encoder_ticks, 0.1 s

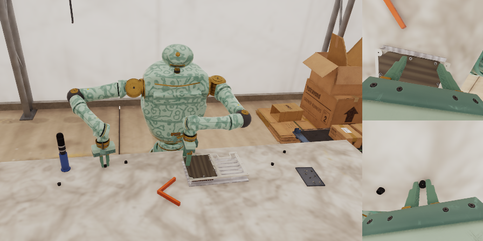R joints 41 87 -44 122 -129 91 -7, 388 -411 23, 0 1 -100, 27 -96 0, 16. L joints 92 16 -83 102 -136 111 -42, 468 4 81, 0 -7 -100, -100 0 0, 73. Torso joints 211. Base. Camera 1699 -284 1013, -85 17 -49, 18 98 4
2515,3034,1542,3440,580,3086,1970,16,3097,2235,1100,3206,497,3313,1568,73,211,0,0,2048

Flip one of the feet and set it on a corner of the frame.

2530,3031,1558,3441,616,3101,1946,0,3029,2301,1181,3247,523,3223,1563,32,211,0,0,2048
